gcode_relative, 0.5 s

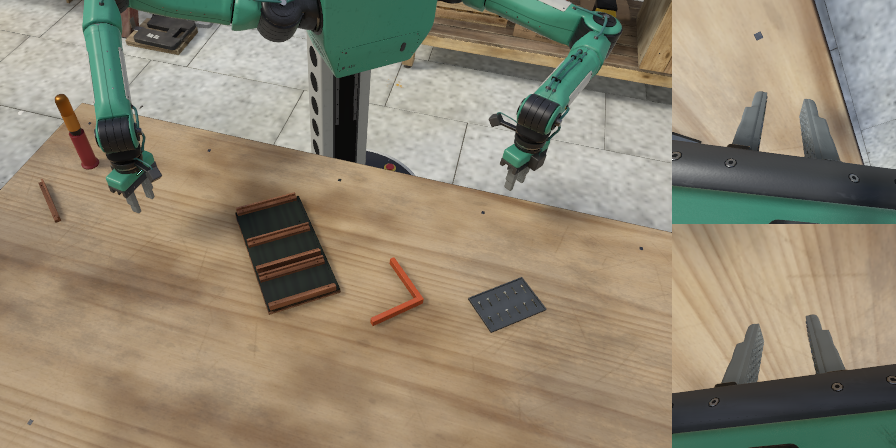R 295 -697 102, 0 0 -100, 65 -76 0, 40. L 604 149 122, 0 1 -100, -26 97 1, 31. Base. Camera 1315 -635 1122, -58 25 -77, 39 92 0

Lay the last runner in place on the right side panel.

T1 G91 G1 X-65.7 Y-89.3 Z-7.5 A0.1 B0.1 C-12.4 S40.2
